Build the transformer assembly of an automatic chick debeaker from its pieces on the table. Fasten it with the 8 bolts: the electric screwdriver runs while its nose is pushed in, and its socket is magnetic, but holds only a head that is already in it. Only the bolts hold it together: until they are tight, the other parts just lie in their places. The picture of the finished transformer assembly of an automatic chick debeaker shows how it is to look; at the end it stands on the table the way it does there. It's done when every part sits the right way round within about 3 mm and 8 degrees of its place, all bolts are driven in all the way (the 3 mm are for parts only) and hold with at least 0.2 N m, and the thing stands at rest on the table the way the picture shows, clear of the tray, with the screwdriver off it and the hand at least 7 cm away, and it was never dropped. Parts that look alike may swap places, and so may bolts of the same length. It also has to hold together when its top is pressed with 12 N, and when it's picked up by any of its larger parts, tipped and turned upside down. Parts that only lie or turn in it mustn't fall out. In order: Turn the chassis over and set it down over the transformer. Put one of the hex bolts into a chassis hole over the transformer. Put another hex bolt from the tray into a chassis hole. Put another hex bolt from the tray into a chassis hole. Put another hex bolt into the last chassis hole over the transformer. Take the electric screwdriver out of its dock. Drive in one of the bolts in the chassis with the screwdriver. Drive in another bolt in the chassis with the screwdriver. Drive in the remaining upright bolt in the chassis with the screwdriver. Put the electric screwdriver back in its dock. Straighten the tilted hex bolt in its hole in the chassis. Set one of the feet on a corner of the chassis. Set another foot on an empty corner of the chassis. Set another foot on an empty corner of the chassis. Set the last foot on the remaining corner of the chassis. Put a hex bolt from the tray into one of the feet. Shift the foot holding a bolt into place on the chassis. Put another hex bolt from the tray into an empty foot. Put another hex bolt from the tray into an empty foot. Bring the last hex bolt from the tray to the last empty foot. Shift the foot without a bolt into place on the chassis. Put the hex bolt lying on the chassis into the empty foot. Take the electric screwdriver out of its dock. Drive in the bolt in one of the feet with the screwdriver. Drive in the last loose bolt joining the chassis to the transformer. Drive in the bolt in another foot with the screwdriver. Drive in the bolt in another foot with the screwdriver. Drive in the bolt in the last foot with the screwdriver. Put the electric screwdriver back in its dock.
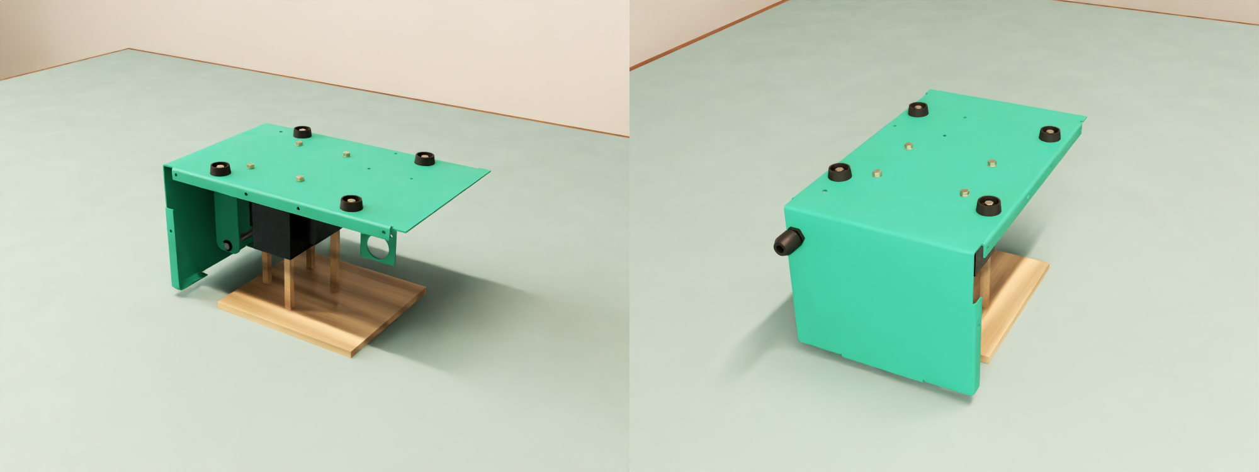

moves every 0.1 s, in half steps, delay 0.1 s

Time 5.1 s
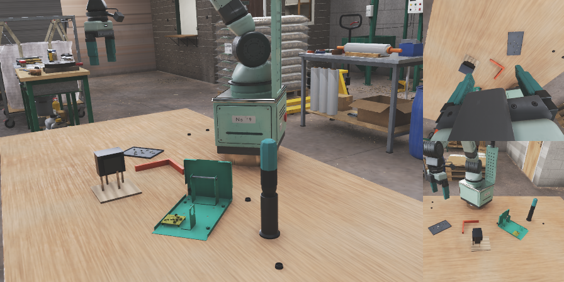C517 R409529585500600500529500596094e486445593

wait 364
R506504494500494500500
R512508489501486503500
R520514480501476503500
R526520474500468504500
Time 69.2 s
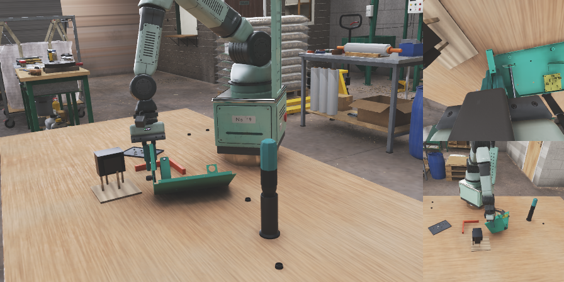C517 R453600518505597477598499519006e469469560

R497506527464500489500
R497510527463500488500
R496510526464500489500
R497514524464500489500
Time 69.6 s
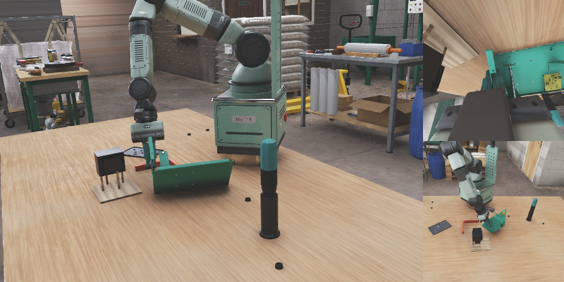C517 R451601524511586451598499520006e452481595

R498514522464500489500
R499516521464500489500
R497518519464500489500
R498520518466500490500
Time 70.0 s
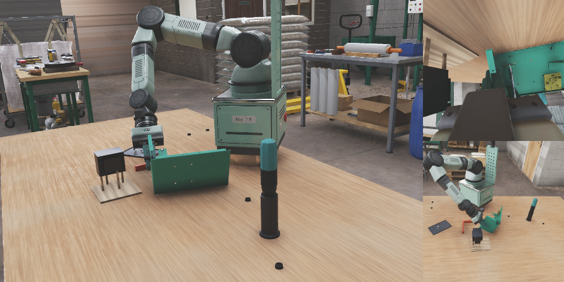C517 R450603529516565426598499520006e449511633

R498522518466500490500
R499518513475500491500
R499514509483502494500
R500510504490502496500
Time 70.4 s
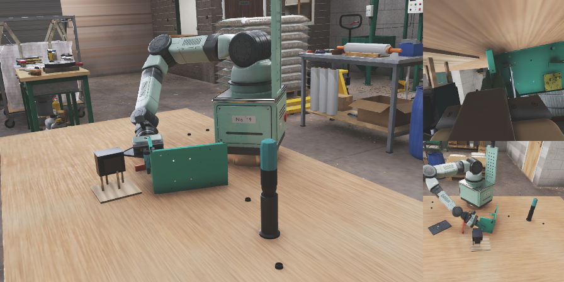C517 R449606533519546413598499521006e454528645

R502506501
hold
hold
Re491488487
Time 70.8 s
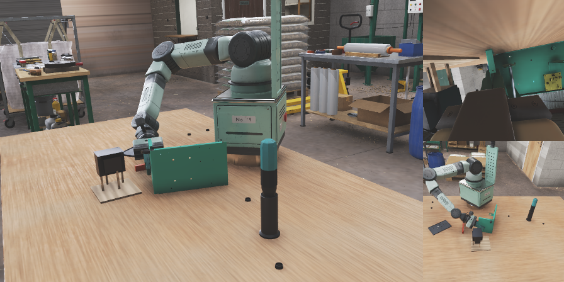C517 R449607533519541411598499520006e456533648

R501506498502500501518
hold
hold
hold
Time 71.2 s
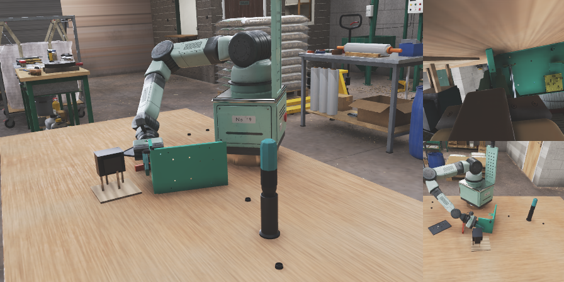C517 R449608533519541411598499520021e455532647

hold
hold
hold
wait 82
R500496507
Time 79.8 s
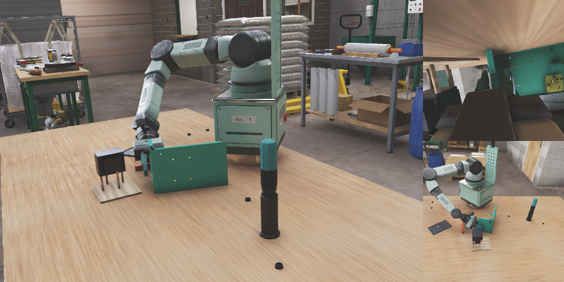C517 R449608533519542411598499520024e455532647

R497492517
R493484533
R490476550
R487472558
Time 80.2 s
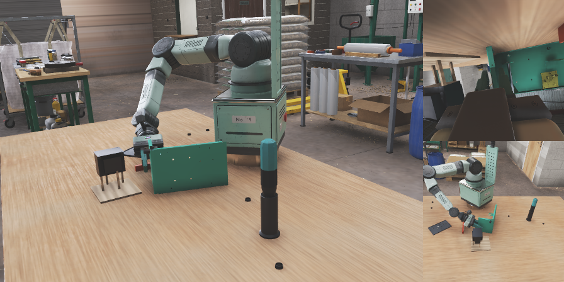C517 R448605539518542411598499520024e456529649

R489472559500500500504
R488460561502496501500
R489446559502490501500
R494428536503482502500
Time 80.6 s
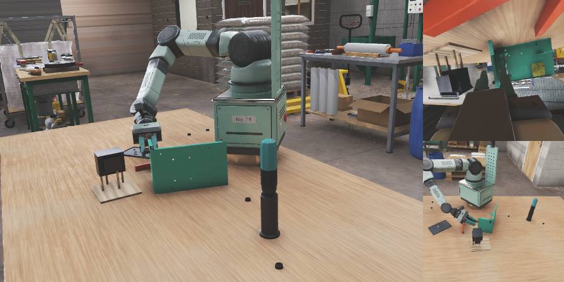C517 R446597552520543412598500522028e461519656

R502414504505472503500
R509408478506464506500
R513416464506462506500
R515428457506464506500
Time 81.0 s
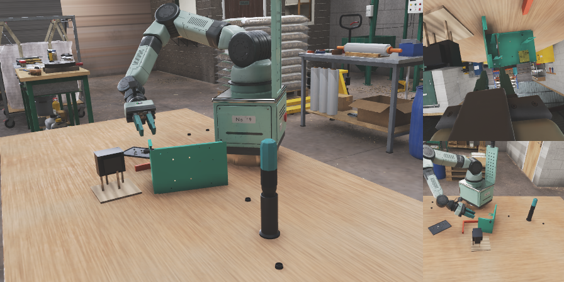C517 R447579552537547420591502542028e461498649

R513442461505464508500
R510454461505462508500
R509466463503464507500
R508476465502464508500
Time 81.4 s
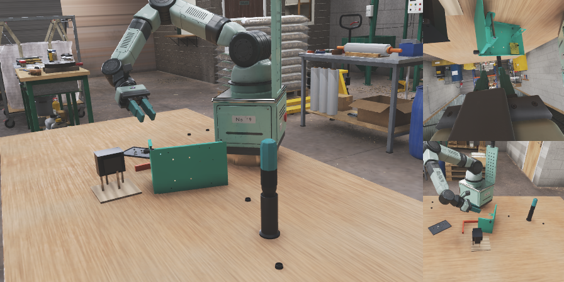C517 R449567543555553435575504566028e457486634

R506484468502464508500
R506490468502464508500
R505496470502464508500
R501500472502464508500
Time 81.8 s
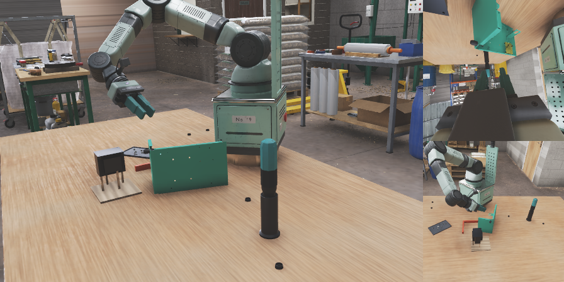C517 R451564536568558455551507586028e452484617

R499502471499462509500
R498504473499464509500
R497504475499464509500
R494506475499464509500
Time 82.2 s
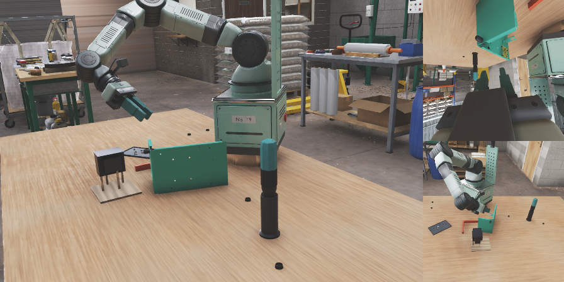C517 R450564530573562472528510596028e449487606

R492506476496464510500
R491506477496464510500
R492506476497464508500
R502516478496464507500
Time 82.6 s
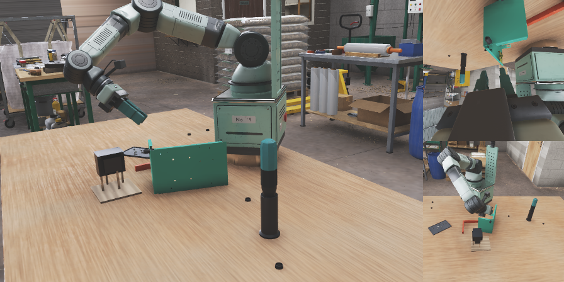C517 R448565525574567491500513599028e447491593

R519532481496468507500
R534544488497478505500
R544548494
R538540500499496502500
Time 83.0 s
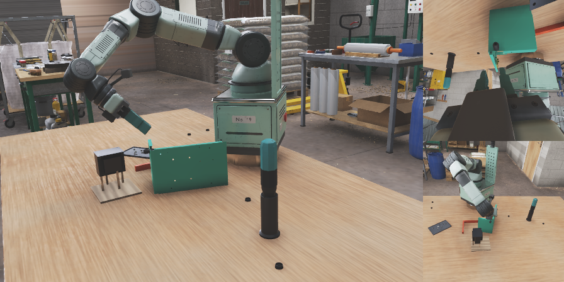C517 R455574522572570504480515597028e446495583

R528526501
R516514501500500500500
hold
hold
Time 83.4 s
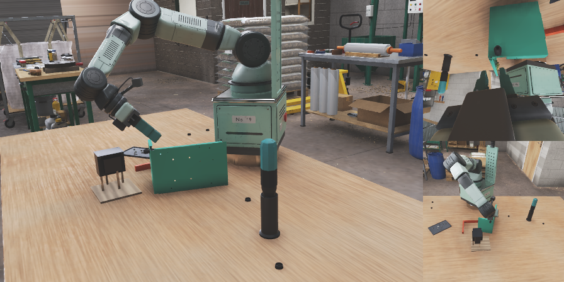C517 R459578522571570505479515596028e446496583

hold
Re535444441
hold
hold
hold
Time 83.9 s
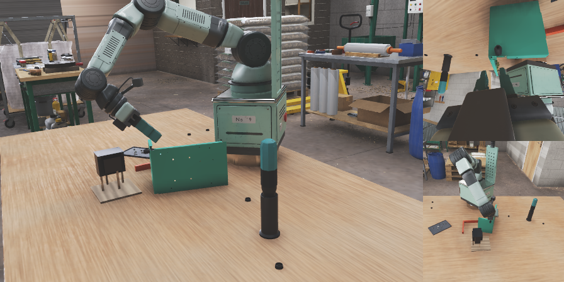C517 R459578522571570505479515596028e450489576

hold
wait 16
R503502499
R507508500
R513516501
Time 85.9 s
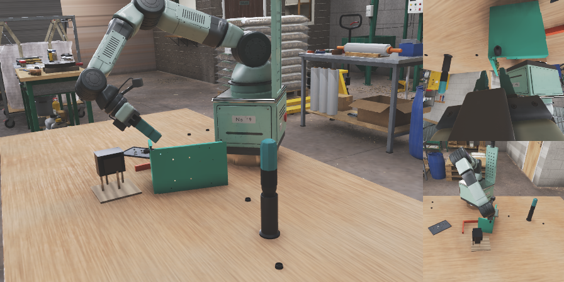C517 R459578522571570505479515596028e450489576

R521522501
R525526502
R528528501
R523524501
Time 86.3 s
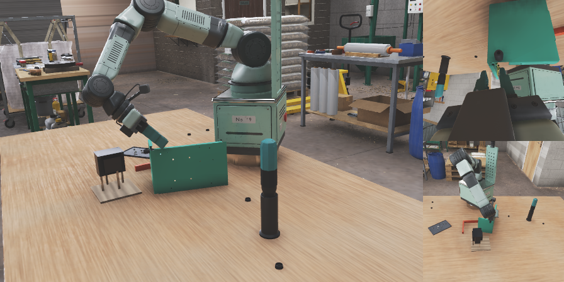C517 R464583522571570505479515597028e450490575

R519518500
R512510500
R504504500
hold
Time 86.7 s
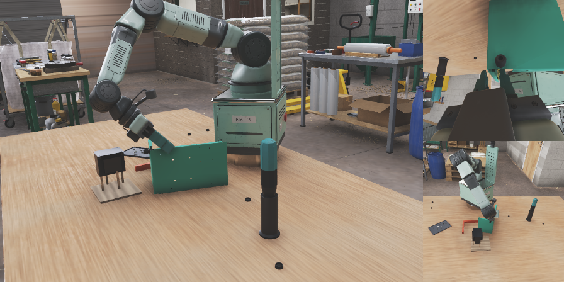C517 R467587522571570505479515596028e450491575

hold
R500500500
Re511488483
hold
hold
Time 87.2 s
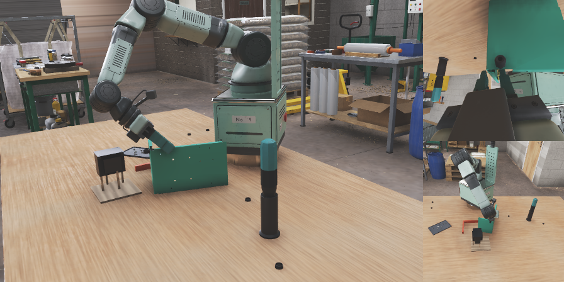C517 R467587522571570505479515596028e451490573

hold
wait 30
R500500500500500500472
hold
hold
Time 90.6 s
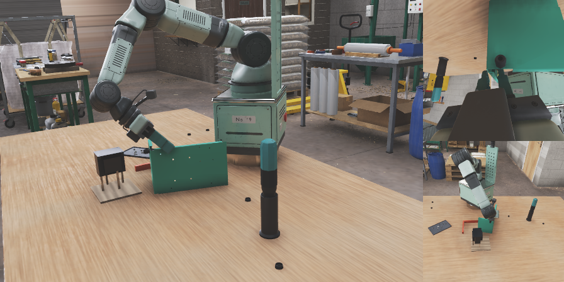C517 R467587522571570505479515597015e451489573

hold
hold
hold
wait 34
R500494500
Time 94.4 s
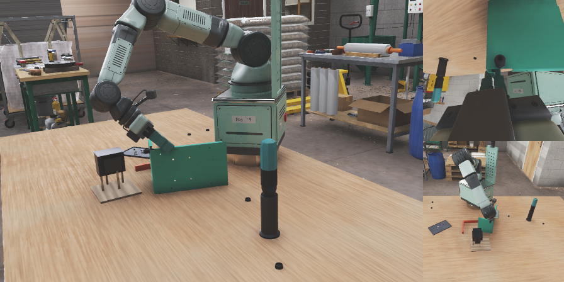C517 R467587522571570505479514597009e451489572

R500484500
R500468500
R500456500
R500440500498502496500
